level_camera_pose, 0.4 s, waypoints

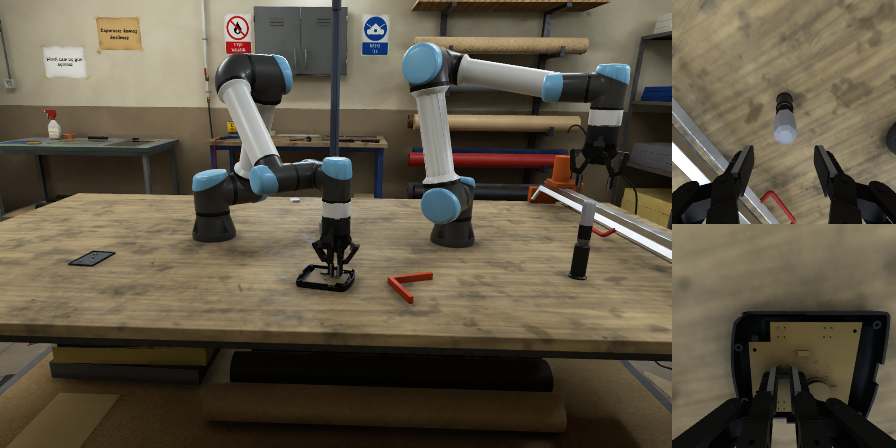R 3 460 1150, -1 100 -1, -97 -1 25, 12. L 694 226 1202, 0 100 0, -85 0 53, 60. Camera 1260, 0 28 96, 100 -1 0
R501615538499600499403499525012 L673556550500600500415500553060

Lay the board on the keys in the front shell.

R501616537499600499403499525008
